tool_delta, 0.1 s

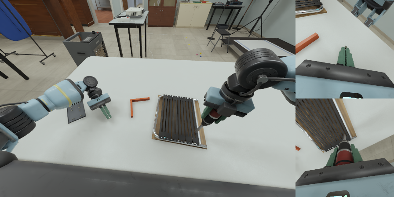R 239 334 187, -2 100 -3, 91 1 -41, 37. L -218 484 278, 50 59 -64, -79 0 -61, 2. Base. Head 5 50. Camera 529, 0 76 65, 100 0 0

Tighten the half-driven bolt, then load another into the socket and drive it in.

R462507503499499500488 L522457529525520485498 B500500500
